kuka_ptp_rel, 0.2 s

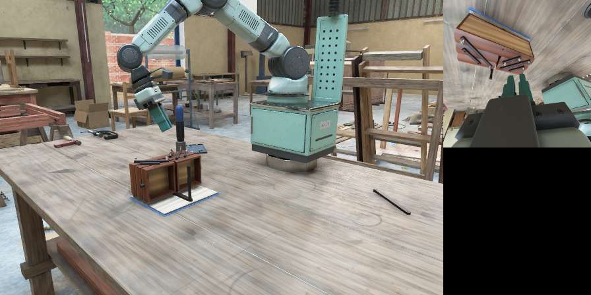R joints 24 49 7 84 9 70 28, 469 -147 199, -27 35 -90, -79 -62 0, 12. Camera 1030 668 389, -68 -69 -26, -71 70 -1

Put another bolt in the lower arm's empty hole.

PTP_REL {A1 1.46, A2 -8.32, A3 -2.15, A4 7.95, A5 -0.13, A6 -4.99, A7 1.53}
